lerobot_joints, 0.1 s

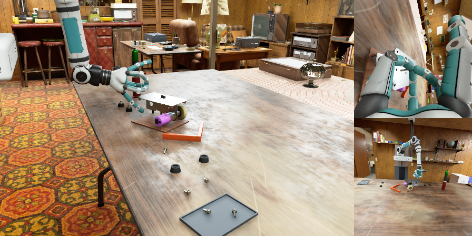R joints -47 63 107 -119 71 -120, 603 274 136, 95 -20 -24, -11 -93 34, 4, tips 0 -11 132, 100 -32 139, 5 6 132, -7 9 133, -100 -33 139. Torso joints 755. Base. Camera 230 -858 437, 38 86 -35, 92 -40 0
{"j1.pos": -46.7, "j2.pos": 62.8, "j3.pos": 107.0, "j4.pos": -119.1, "j5.pos": 70.9, "j6.pos": -119.5, "grip.pos": 3, "thumb_x.pos": 0.0, "thumb_y.pos": -10.8, "thumb_z.pos": 131.7, "index_x.pos": 100.0, "index_y.pos": -32.4, "index_z.pos": 139.1, "middle_x.pos": 5.3, "middle_y.pos": 5.8, "middle_z.pos": 131.7, "ring_x.pos": -7.1, "ring_y.pos": 9.4, "ring_z.pos": 132.6, "little_x.pos": -100.3, "little_y.pos": -32.5, "little_z.pos": 139.1, "t1.pos": 755.0, "forward.pos": 0.0, "left.pos": 0.0, "turn_left.pos": 0.0}

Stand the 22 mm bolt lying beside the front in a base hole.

{"j1.pos": -46.8, "j2.pos": 63.2, "j3.pos": 106.6, "j4.pos": -119.0, "j5.pos": 70.9, "j6.pos": -119.6, "grip.pos": 1, "thumb_x.pos": 0.0, "thumb_y.pos": -9.6, "thumb_z.pos": 131.3, "index_x.pos": 100.4, "index_y.pos": -32.9, "index_z.pos": 139.2, "middle_x.pos": 4.2, "middle_y.pos": 6.0, "middle_z.pos": 131.4, "ring_x.pos": -5.4, "ring_y.pos": 7.5, "ring_z.pos": 131.4, "little_x.pos": -100.0, "little_y.pos": -32.3, "little_z.pos": 139.3, "t1.pos": 755.0, "forward.pos": 0.0, "left.pos": 0.1, "turn_left.pos": 0.0}
